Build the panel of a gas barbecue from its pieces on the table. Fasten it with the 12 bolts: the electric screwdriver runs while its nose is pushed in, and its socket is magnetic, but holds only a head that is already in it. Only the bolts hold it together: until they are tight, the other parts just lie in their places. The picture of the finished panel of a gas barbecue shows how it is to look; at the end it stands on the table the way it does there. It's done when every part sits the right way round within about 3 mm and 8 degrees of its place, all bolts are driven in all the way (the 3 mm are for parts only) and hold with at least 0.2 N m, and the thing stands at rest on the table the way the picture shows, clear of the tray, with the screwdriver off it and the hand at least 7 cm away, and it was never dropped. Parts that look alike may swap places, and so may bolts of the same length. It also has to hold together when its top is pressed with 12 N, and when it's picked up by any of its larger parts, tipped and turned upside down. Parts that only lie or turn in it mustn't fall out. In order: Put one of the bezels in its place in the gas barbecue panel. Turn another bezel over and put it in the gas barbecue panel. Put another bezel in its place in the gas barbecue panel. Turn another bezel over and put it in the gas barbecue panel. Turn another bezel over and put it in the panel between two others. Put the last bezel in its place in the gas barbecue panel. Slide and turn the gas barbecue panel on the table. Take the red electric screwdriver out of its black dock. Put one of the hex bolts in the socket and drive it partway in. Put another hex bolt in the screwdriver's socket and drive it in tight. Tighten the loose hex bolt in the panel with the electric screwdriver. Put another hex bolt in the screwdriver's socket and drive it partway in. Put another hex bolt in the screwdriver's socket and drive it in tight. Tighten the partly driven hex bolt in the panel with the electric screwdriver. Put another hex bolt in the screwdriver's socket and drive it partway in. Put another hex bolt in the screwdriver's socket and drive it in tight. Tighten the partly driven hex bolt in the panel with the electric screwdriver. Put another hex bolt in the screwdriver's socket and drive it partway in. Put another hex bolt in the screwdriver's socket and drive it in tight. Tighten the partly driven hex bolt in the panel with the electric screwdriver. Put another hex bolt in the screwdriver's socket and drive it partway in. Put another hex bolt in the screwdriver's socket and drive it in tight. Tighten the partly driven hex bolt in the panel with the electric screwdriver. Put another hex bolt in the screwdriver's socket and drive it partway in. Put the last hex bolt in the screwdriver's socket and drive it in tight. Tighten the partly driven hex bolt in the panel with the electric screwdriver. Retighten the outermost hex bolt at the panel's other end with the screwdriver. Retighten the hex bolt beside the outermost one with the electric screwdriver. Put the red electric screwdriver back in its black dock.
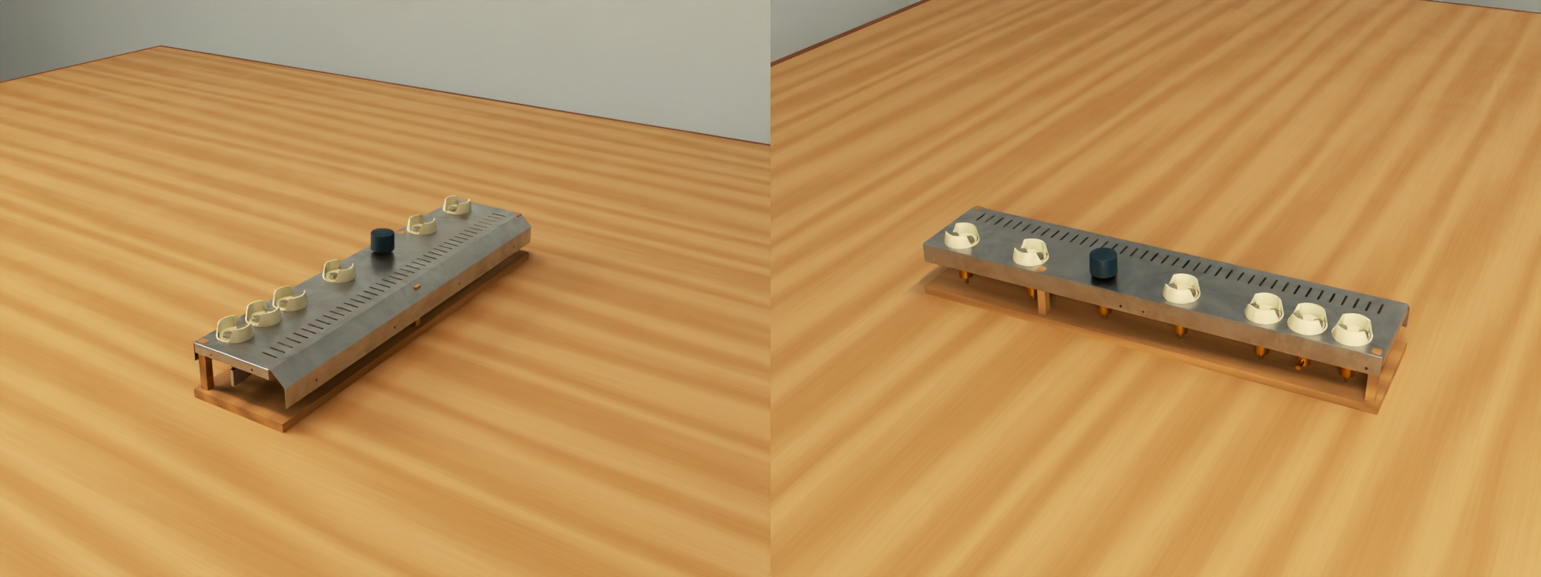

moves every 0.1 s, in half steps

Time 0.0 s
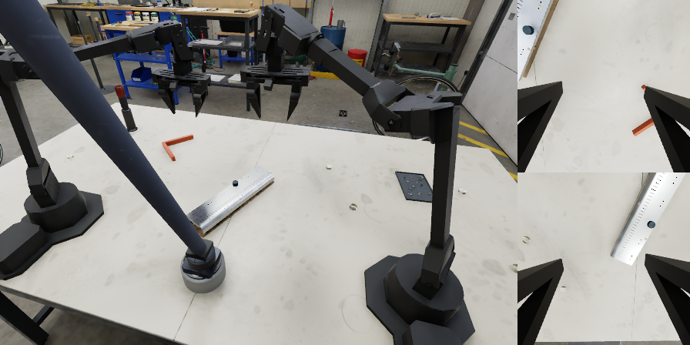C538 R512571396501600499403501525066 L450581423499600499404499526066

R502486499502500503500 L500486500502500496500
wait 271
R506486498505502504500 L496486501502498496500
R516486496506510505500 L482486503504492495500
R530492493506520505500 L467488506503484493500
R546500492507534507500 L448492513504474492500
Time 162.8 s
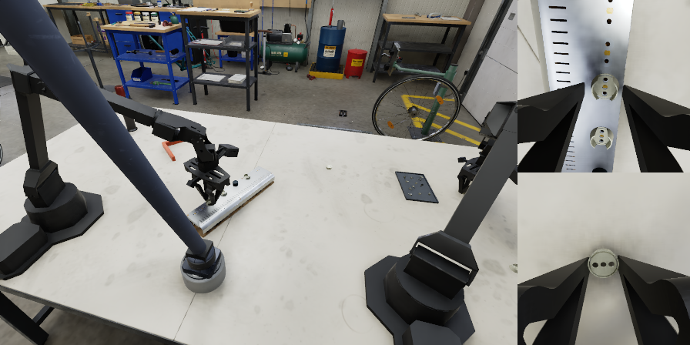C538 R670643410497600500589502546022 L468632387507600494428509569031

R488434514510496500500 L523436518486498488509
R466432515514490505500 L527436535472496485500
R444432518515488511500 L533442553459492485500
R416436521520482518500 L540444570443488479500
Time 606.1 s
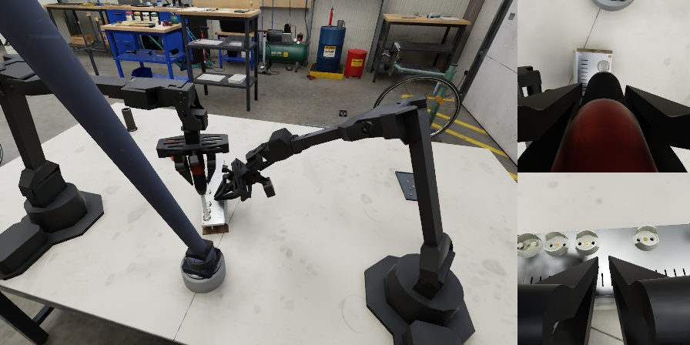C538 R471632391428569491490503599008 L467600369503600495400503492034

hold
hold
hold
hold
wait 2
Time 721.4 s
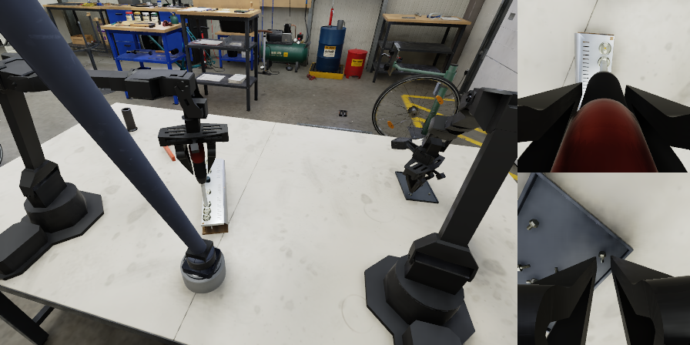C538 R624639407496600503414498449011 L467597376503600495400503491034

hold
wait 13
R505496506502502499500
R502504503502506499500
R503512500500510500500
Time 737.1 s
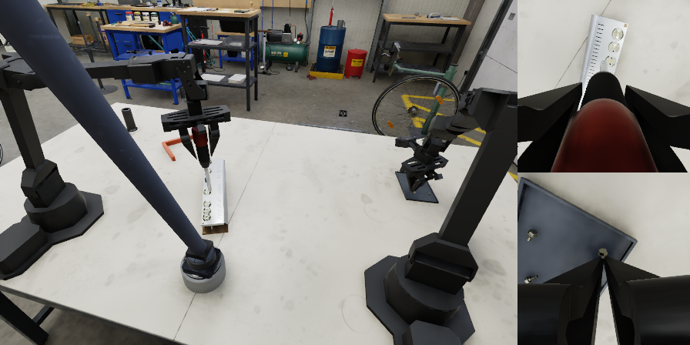C538 R624639408494600504406496467002 L468590386507600496404505471034

R416452504507524520500 L521446598497446492500
R394458500504532526500 L520452589497452492500
R378460502503538532500 L514458571499460491500
R368458501502542533500 L510464552500470493500
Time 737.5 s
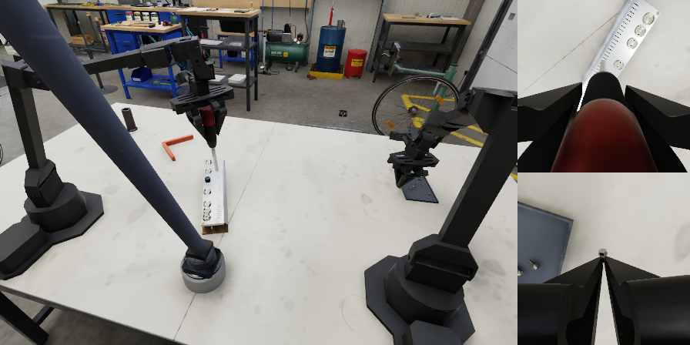C538 R610634408483598506403484484002 L471585400509599496416506445034

R362458500498542536500 L508468531500480493500
R361458499495542538500 L506474518
R358460498491542539500
R358460501489542540500
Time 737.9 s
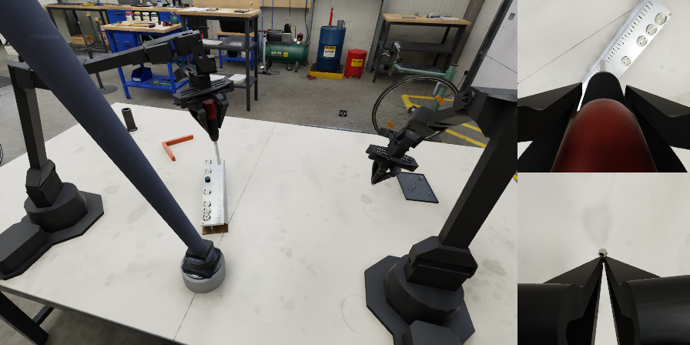C538 R588630408465593508407464509002 L472583404510599497421506439034

R356460502485540541500
R355460501482538540500
R357466500476538539500
R356474498471538538500
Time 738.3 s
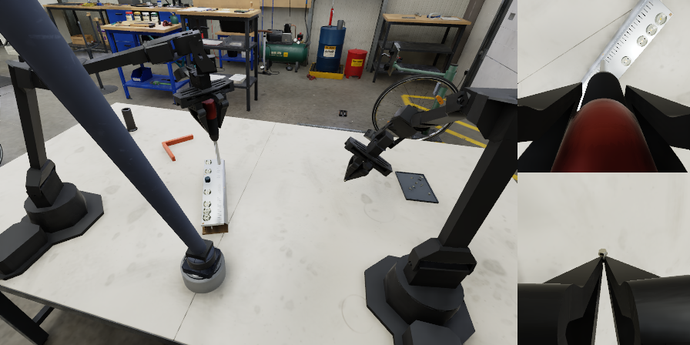C538 R566626408448585508421449534002 L472583404510599497421506439034

R357478500468536538500
R357478504465536537500
R359472506462534537500
R358464508462532537500
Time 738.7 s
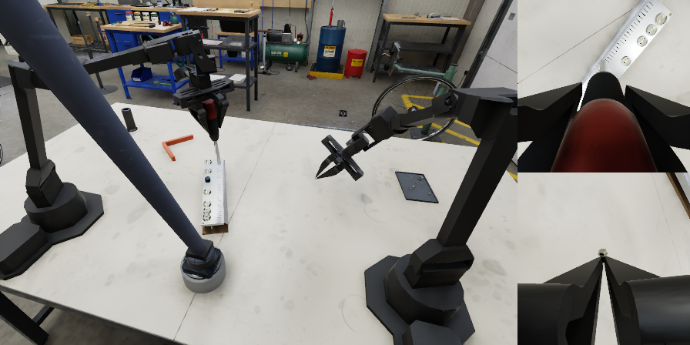C538 R547624407435576504439444557002 L472583404510599497421506439034

R358460508460530536500
R357458507456530534500
R354460506453528534500
R356462505450524533500
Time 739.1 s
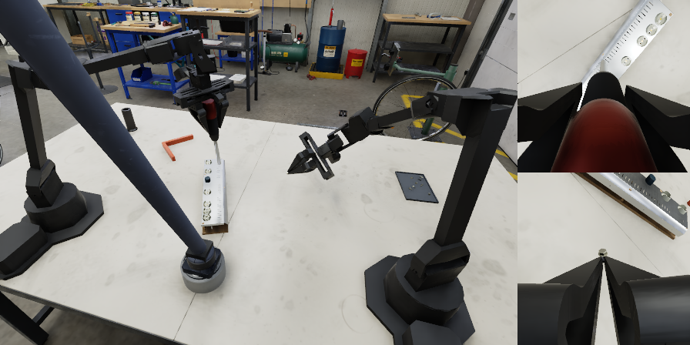C538 R522620408421561499464455582002 L472583404511599497421506438034

R356462505449522532500
R357460504446522531500
R362460500447518529500
R368466499453516527500
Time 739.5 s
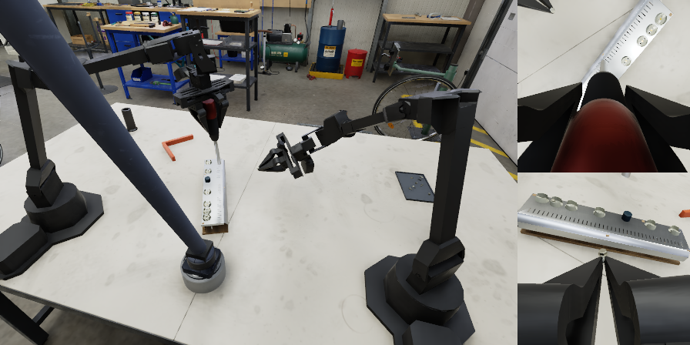C538 R503617408413548494480475595002 L472583404511599497421506438034

R378472499459512522500
R390478501467510519500
R406484503478508514500
R425490505487506509500
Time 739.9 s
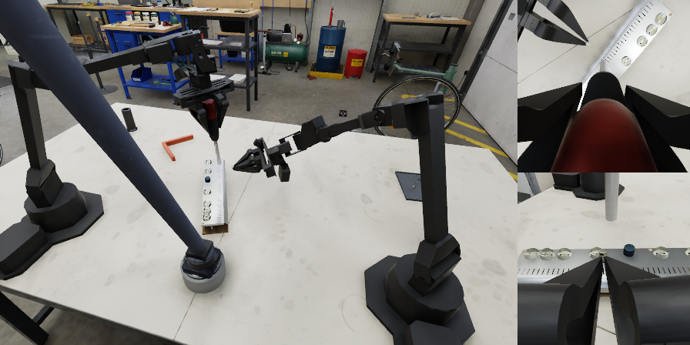C538 R483615406407536489488499599002 L472583404511599497421506438034

R445492505
R461490504499502506500
R474488504
hold
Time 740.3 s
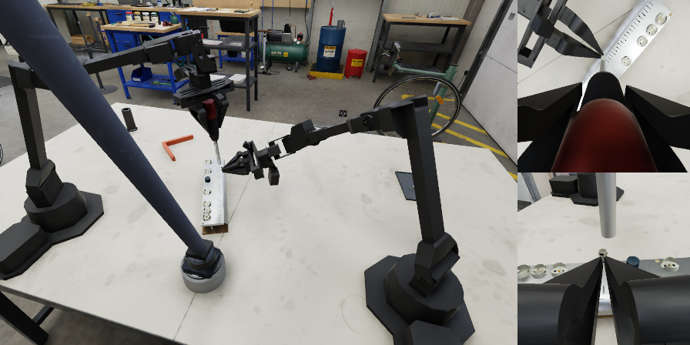C538 R476616406407534489489502599002 L472583404511599497421506438034

hold
hold
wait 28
L501482502501502494500
R494480505 L500478500504518492500
